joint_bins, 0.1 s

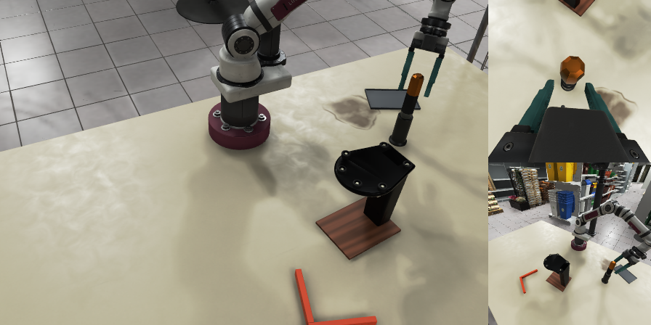R joints -76 48 70 -55 99 103, 203 395 158, 32 -38 -87, -77 -64 0, 53. Camera 937 -445 871, -65 32 -69, 42 91 2

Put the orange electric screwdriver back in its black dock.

124 133 114 123 142 122 176
